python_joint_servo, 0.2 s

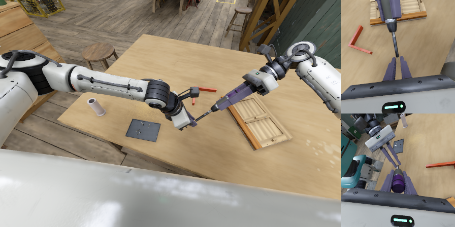R joints 59 42 -54 77 -66 94 -43, 458 -145 157, -31 68 -66, 87 -7 -48, 29. L joints 79 28 -100 114 59 -52 -150, 413 -48 76, 22 -48 -85, -91 -42 0, 16. Torso joints 345. Base. Camera 140 10 541, 54 8 -84, 14 -99 0
right.servo_j([1.030, 0.734, -0.938, 1.347, -1.159, 1.642, -0.752])
right.gripper.move(0.029)
left.servo_j([1.372, 0.492, -1.742, 1.993, 1.032, -0.902, -2.626])
left.gripper.move(0.016)
torso.move(0.345)
base.move(0.000, 0.000, 0.000)

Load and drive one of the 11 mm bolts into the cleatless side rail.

right.servo_j([1.031, 0.735, -0.937, 1.347, -1.157, 1.642, -0.751])
right.gripper.move(0.000)
left.servo_j([1.378, 0.499, -1.739, 2.002, 1.039, -0.905, -2.627])
